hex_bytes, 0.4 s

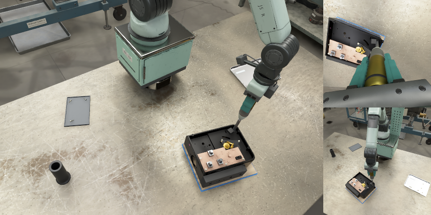R 335 606 488, 0 100 0, 64 0 77, 33. Camera 829, 6 80 60, 100 -8 0

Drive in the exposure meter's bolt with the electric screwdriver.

800800800800800800C05
